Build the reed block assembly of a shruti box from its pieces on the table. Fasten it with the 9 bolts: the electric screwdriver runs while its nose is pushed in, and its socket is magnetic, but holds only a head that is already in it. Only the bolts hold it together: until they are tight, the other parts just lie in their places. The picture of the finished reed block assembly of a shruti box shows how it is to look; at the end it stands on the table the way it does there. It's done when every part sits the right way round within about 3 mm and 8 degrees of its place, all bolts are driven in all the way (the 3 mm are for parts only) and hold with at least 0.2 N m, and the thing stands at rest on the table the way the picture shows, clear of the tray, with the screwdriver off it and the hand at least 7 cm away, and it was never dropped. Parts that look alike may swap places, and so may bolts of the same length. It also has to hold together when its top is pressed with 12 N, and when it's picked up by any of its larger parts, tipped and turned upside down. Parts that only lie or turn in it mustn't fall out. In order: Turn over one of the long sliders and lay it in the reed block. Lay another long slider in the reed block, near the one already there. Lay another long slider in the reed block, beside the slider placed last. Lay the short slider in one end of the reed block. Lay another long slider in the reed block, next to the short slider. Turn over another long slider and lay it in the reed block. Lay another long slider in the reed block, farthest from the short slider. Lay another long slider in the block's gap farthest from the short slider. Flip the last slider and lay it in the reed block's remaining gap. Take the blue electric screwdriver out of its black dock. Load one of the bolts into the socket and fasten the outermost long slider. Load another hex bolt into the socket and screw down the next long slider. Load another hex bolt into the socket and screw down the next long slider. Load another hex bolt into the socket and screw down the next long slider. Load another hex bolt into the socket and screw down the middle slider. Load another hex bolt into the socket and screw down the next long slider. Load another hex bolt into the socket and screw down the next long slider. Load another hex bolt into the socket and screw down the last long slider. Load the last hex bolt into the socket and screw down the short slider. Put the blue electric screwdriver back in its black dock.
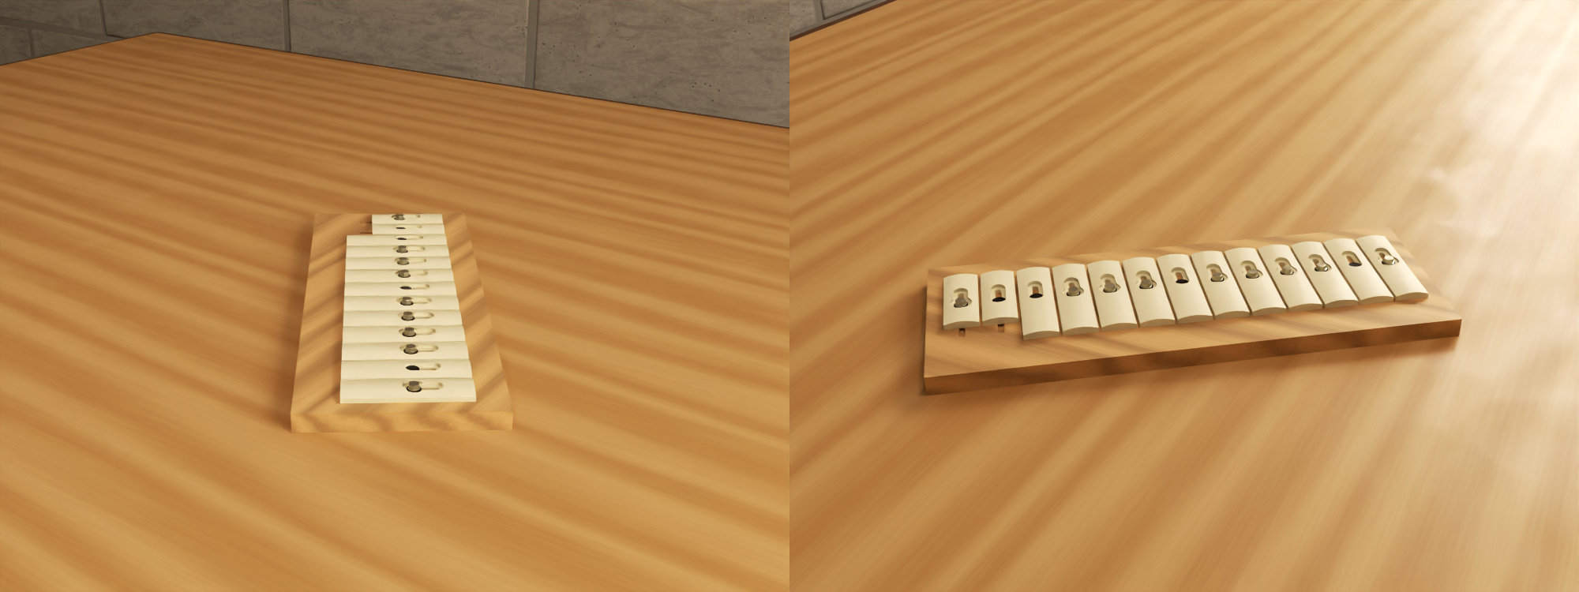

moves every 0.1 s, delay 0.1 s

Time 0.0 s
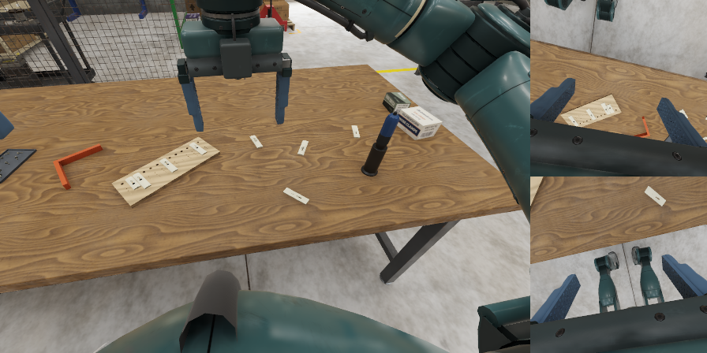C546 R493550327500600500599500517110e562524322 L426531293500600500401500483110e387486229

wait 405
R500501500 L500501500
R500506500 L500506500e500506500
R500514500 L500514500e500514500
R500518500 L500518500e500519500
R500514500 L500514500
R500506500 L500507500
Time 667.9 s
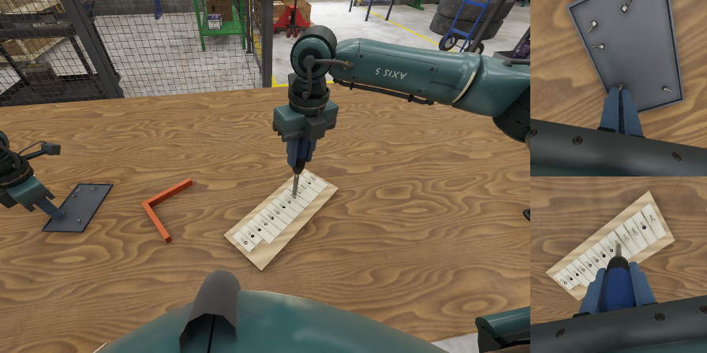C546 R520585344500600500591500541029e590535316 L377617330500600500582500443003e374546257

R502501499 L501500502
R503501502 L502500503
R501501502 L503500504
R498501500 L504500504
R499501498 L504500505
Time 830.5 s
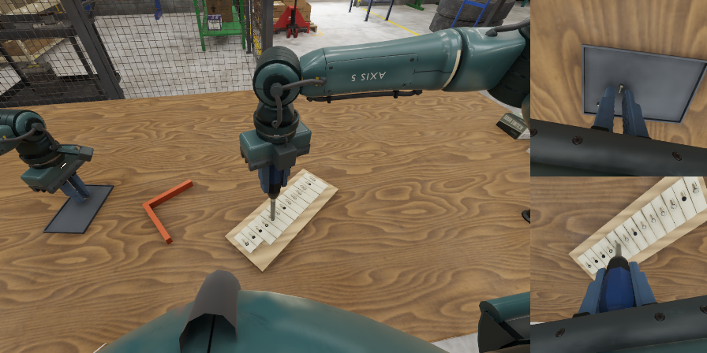C546 R506587328500600500591500541029e580523318 L383618345500600500487500401012e383550271

hold
L500502500
L500503500
L500504500
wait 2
L500500500500500500488
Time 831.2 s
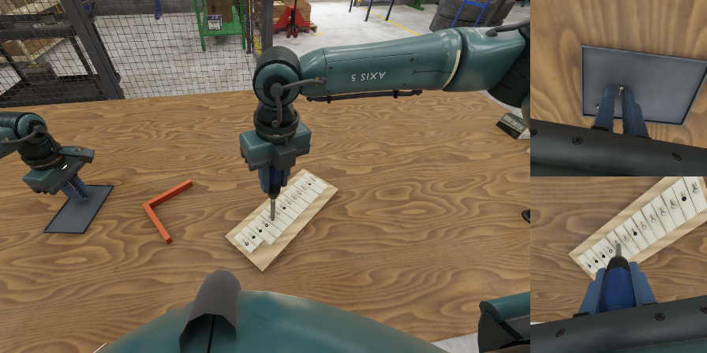C546 R506587328500600500591500541029e580523318 L383619345500600500487500401012e383551271

hold
hold
hold
hold
hold
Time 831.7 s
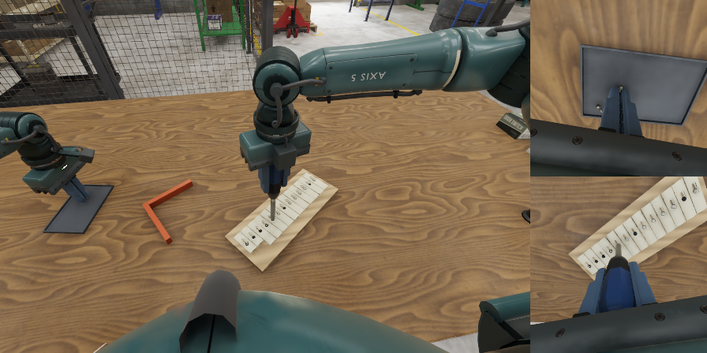C546 R506587328501600500591500541029e580523318 L383619345500600500487500401002e383551271

hold
L500498500
L500495500
L500490500
L500486500
L500487500
L500491500
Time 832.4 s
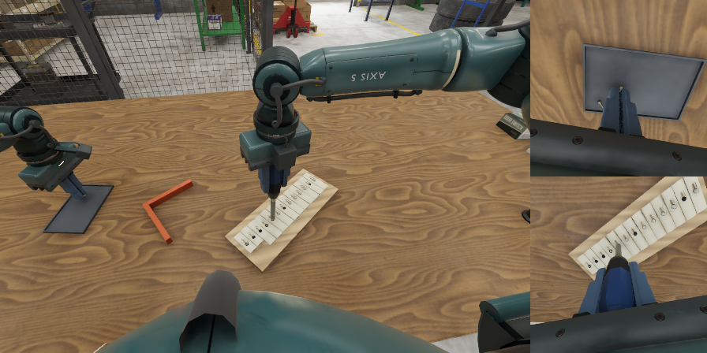C546 R506587328501600500591500541029e580523318 L383614345500600500487500401002e383549271

hold
L500499500
hold
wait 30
L502498499500500499500
R501499501 L506491497500500498500e496493496
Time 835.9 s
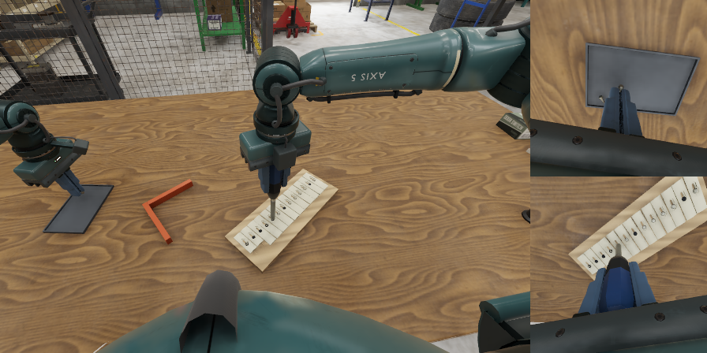C546 R506587328501600500591500541029e580523318 L383613345500600500487500401002e383548270

R501500501e501498499 L514484493501500495500
R501500501 L528483486500499490500
R500500500 L539486481500498485500
R499502500 L542491477499497483500
R499501499 L542493476499497482500
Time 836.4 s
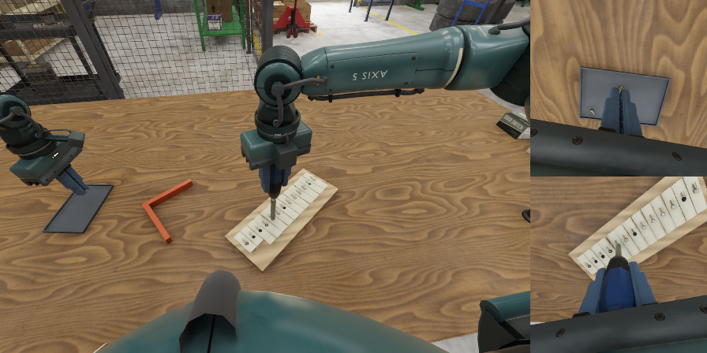C546 R506587329500600500591500541029e580522318 L396606339516599501489503401002e377546263

R499501499 L543496475499498482500
R499501499 L543497476499498482500
R498501499 L542496477499497482500
L542496477499497482500
L542494477499498482500
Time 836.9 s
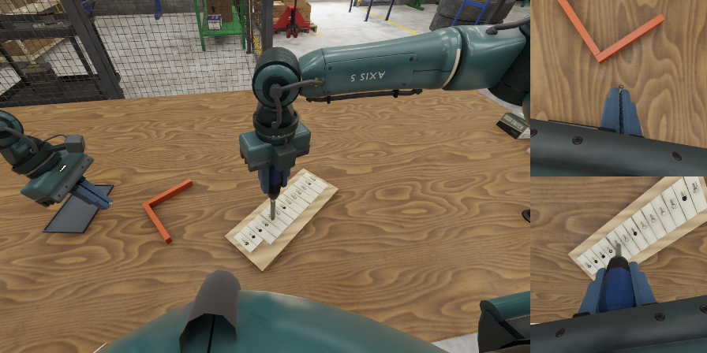C546 R506587328501600500591499541029e579522318 L419603326546589501495504400002e373549252

R500501501 L543493478499498483500
L542493477498498483500
R501501502 L541493476498498482500
R501501502 L541492476499498482500
R501501502 L537492479499499484500
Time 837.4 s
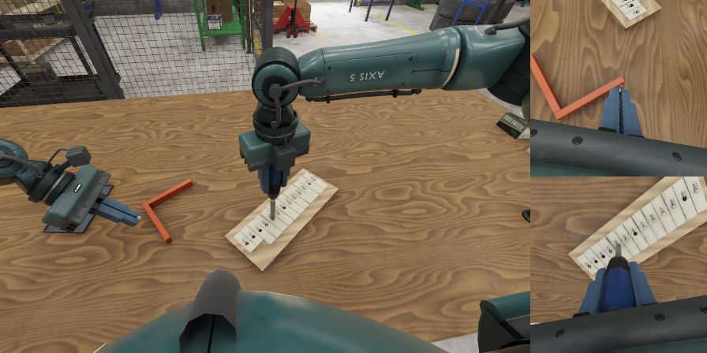C546 R506587328501600499591500541029e580523318 L444599313574568502501502400002e371552244

R500501501 L525495486499499489500
R500501500 L513498493499500494500
R499502499 L505499497
hold
hold
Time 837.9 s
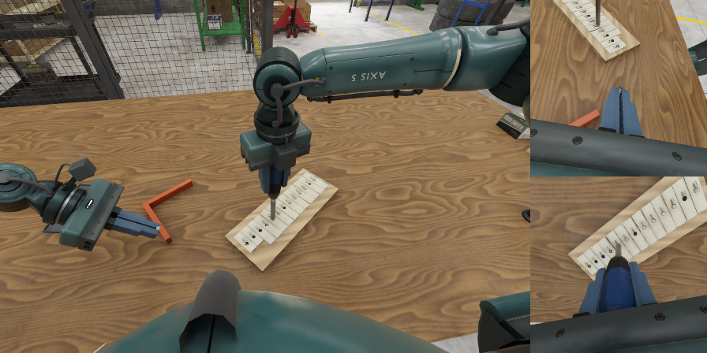C546 R506587328501600500591499541029e580523318 L451597308580559502501501400002e371553242

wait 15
R500502500
R500503500
hold
R500504500
hold
hold
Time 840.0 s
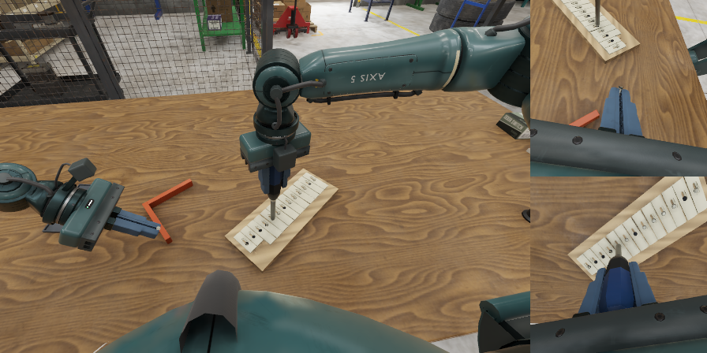C546 R506588328501600500591499541029e580523319 L451597308580560502501501400002e371553243

hold
hold
hold
R500503500
hold
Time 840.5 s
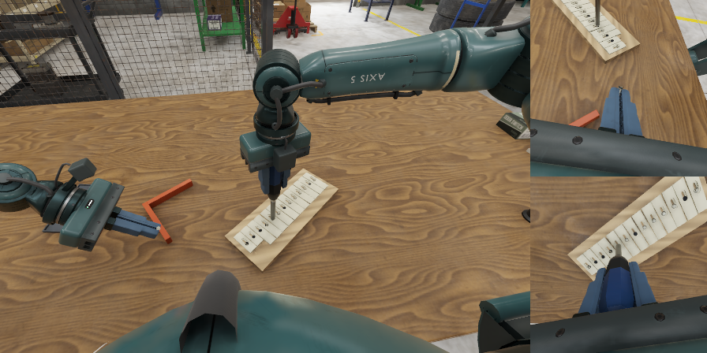C546 R506588328501600500591499541029e580523319 L451597308580560502501501400002e371553243

R500504500
hold
hold
hold
hold
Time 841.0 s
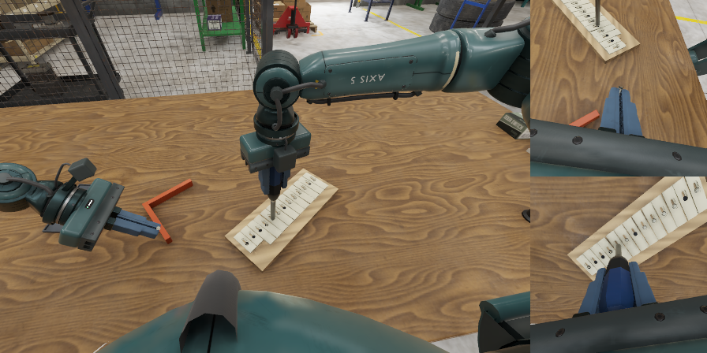C546 R506588328501600500591499541029e580523319 L451597308580560502501501400002e371553243

R500504500
hold
hold
hold
hold
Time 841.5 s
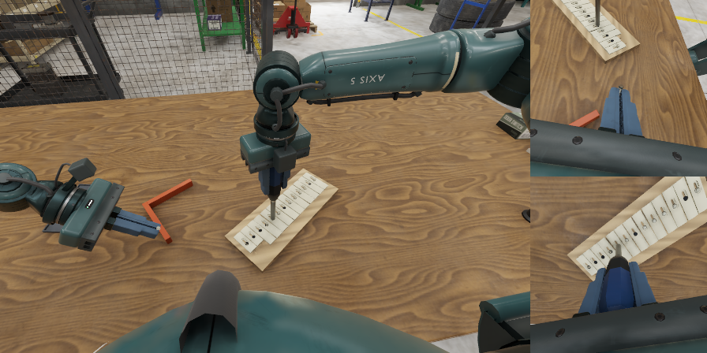C546 R506588328501600500591499541029e580523319 L451597308580560502501501400002e371553243

hold
hold
hold
hold
hold
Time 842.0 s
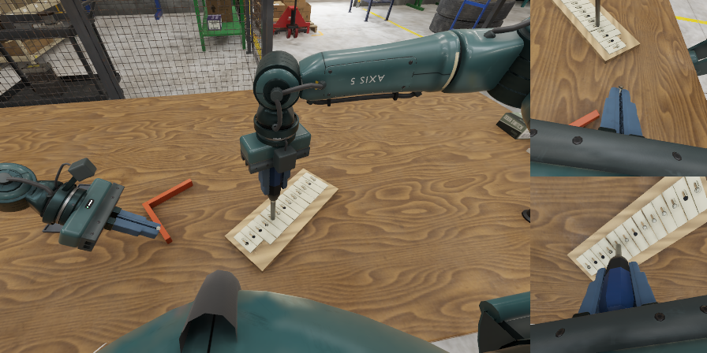C546 R506588328501600500591500541029e580523319 L451597308580560502501501400002e371553243

hold
hold
hold
hold
hold
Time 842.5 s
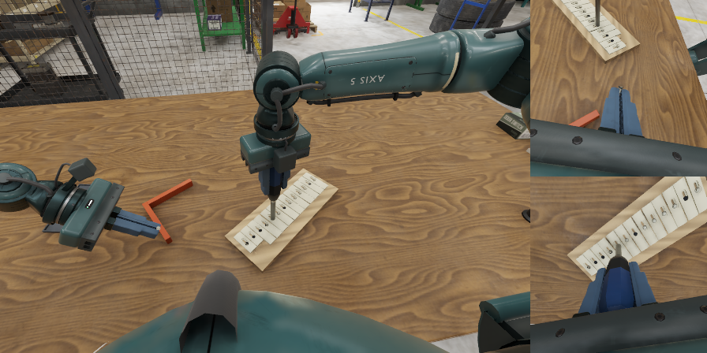C546 R506588328500600500591500541029e580523319 L451597308580560502501501400002e371553243

hold
hold
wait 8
R500503500
hold
hold
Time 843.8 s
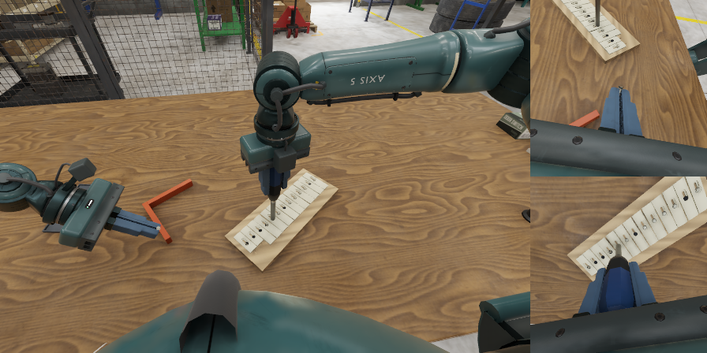C546 R506588328500600500591500541029e580523319 L451597308580560502501501400002e371553243

R500503500
R500504500
hold
hold
hold
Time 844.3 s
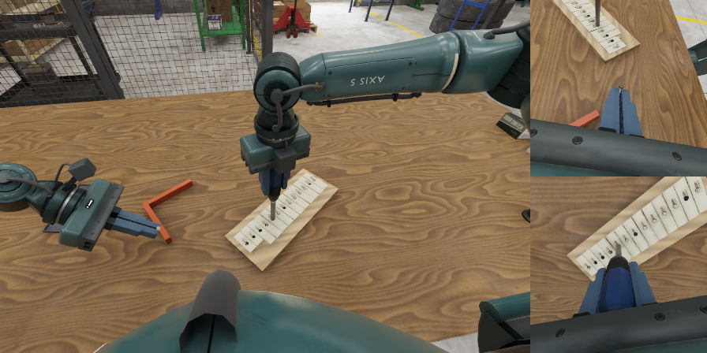C546 R506589328500600500591500541029e580523319 L451597308580560502501501400002e371553243

hold
hold
hold
R500504500
hold
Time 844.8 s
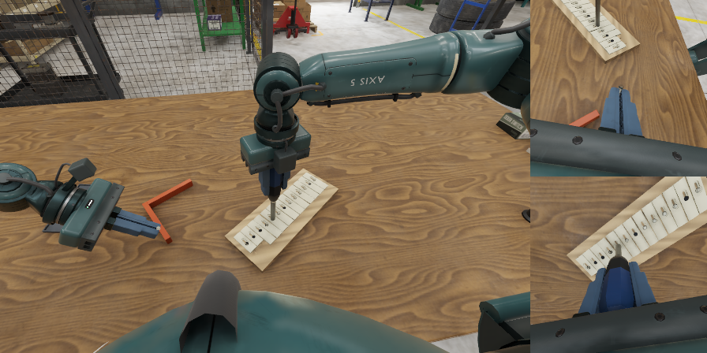C546 R506589328500600500591500541029e580523319 L451597308580560502501501400002e371553243

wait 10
R500501500
R501498500500500501500
R505499502498500505500
R509501504496500509500
R513502505494500513500
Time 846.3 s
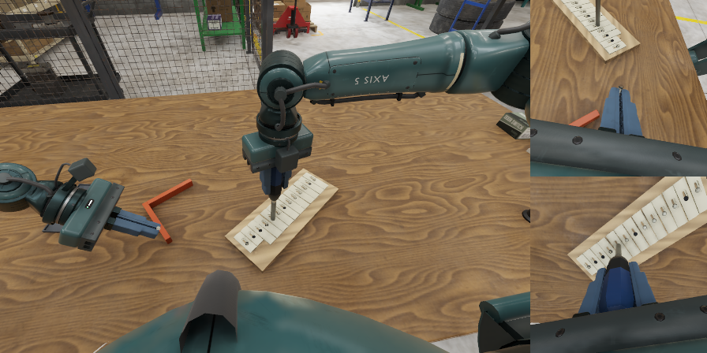C546 R508588329496600498591505541029e586525317 L451597308580560502501501400002e371553242

R516503506493500516500
R517504507492500517500
R516504506493500516500
R513503505494500513500
R511502504495500511500
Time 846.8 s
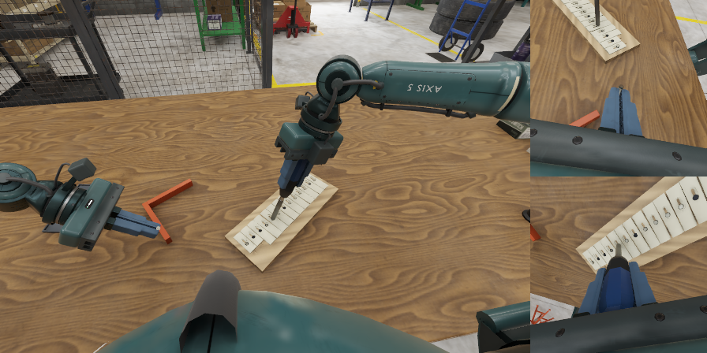C546 R516590332467593486585536539029e604535308 L451597308580560502501501400002e371553242

R509498504497500507500
R507494503498500505500
R504494502
hold
R500498501
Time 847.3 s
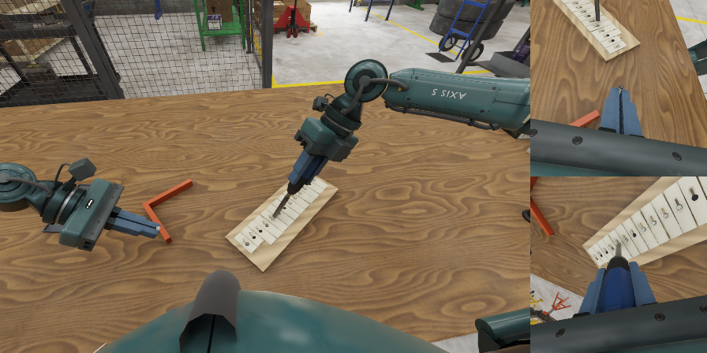C546 R519589333457588481580547537029e608537305 L451597308580560502501501400002e371553242

hold
hold
R500499500
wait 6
R500499500499500500500
hold
hold
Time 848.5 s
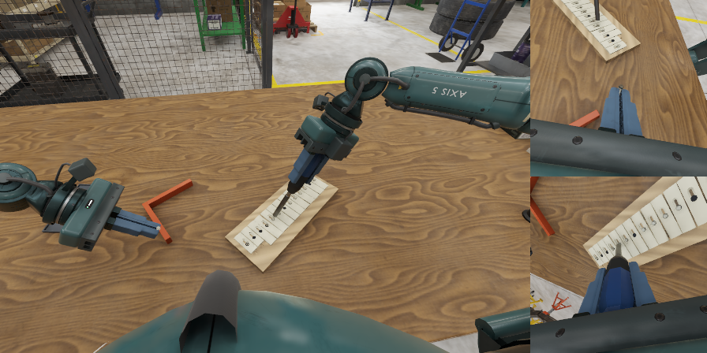C546 R519588334457588481581547537029e607537305 L451597308580560502501501400002e371553242

hold
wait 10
R498496499
R492487497501501500500e497491502
R485476494503501500500
R479466491503500500500
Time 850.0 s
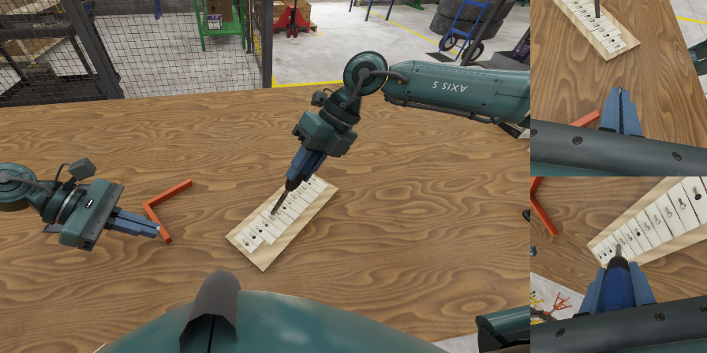C546 R515581332457589483581546537029e606533306 L451597308580560502501501400002e371553242

R474462490503500500500
R471463488503501500500
R468466486504501500500
R464471485504501500500e475478512
R460480483503501500500
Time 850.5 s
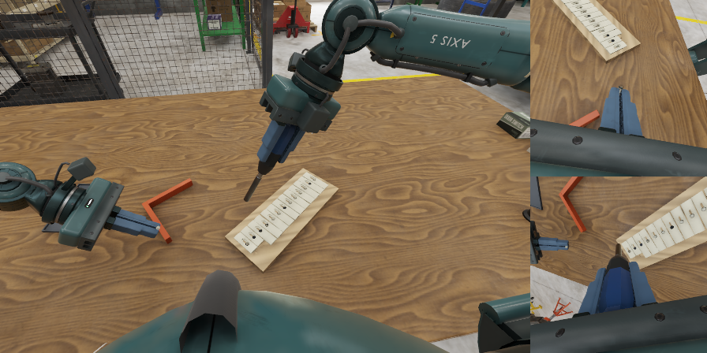C546 R500565326458590489582543539029e596524312 L451597308580560502501501400002e371553242

R457490481503501501500
R456497480504500501500
R455500481504500500500e460486511
R455502482503501500500
R455504482504501500500
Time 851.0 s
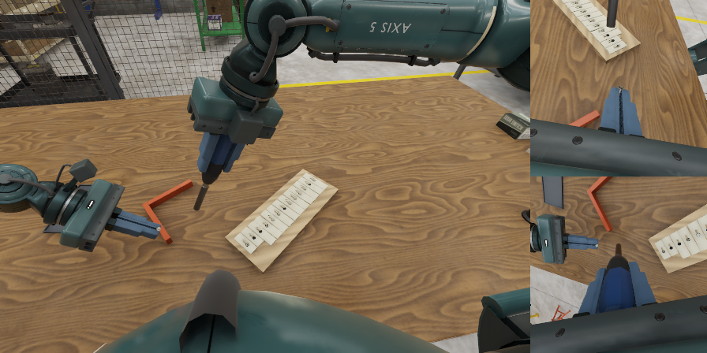C546 R474564314458591496582540540029e575517318 L451598308580560502501501400002e371553242

R461505484
R473503489502501501500
R486501494
hold
hold
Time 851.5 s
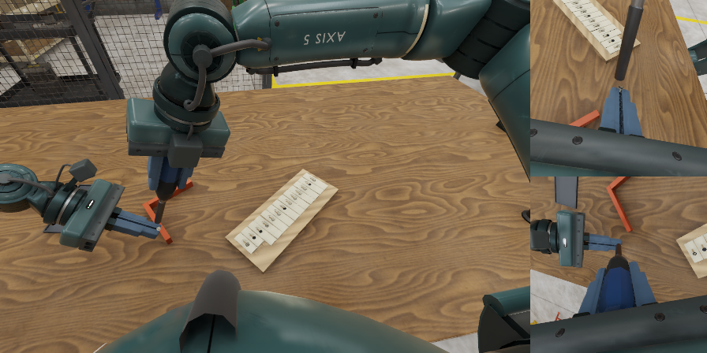C546 R464565310458591499583539540029e562515320 L451598308580560502501501400002e371553242

hold
R500499500
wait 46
L500499500
L499497502
L499495503
L499494503
